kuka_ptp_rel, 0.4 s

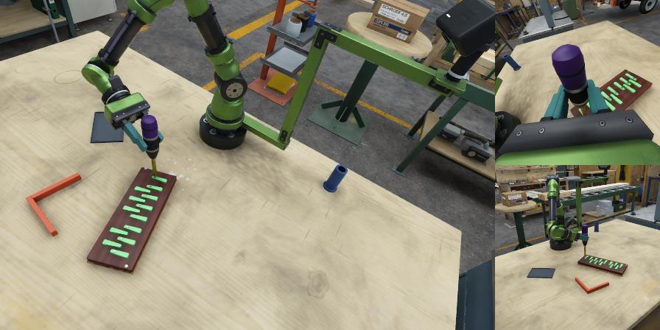R joints 37 23 -1 120 20 106 -1, 312 -22 935, 14 91 -40, 99 -15 0, 37. Camera 654 378 1460, -62 -24 -74, -53 83 18

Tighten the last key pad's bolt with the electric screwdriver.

PTP_REL {A1 -0.13, A2 0.25, A3 0.00, A4 0.04, A5 0.26, A6 -0.32, A7 -0.04}
GRIP(0.1)
